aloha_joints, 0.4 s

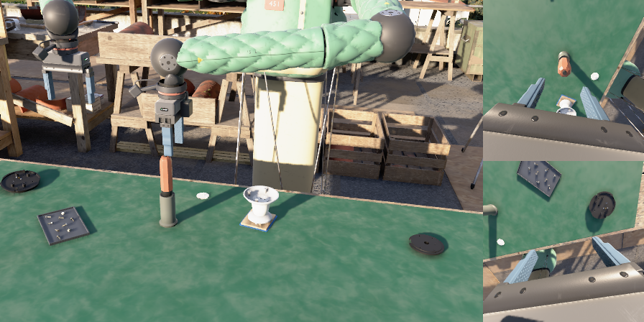R joints 77 80 -82 114 85 -86 33, 645 -532 281, 0 -1 -100, 1 -100 1, 106. L joints 83 8 -94 85 83 -85 -12, 764 -202 225, 0 1 -100, -100 0 0, 70. Torso joints 768. Base. Camera 1753 144 668, -89 -16 -42, -19 98 3
[1.451, 0.136, -1.636, 1.475, 1.451, -1.475, -0.218, 0.64, 1.341, 1.396, -1.433, 1.982, 1.484, -1.506, 0.579, 0.97, 0.768, 0.000, 0.000, 0.000]

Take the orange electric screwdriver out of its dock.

[1.444, 0.116, -1.637, 1.451, 1.446, -1.473, -0.212, 0.64, 1.341, 1.396, -1.433, 1.982, 1.485, -1.506, 0.578, 0.97, 0.768, 0.000, 0.000, 0.000]
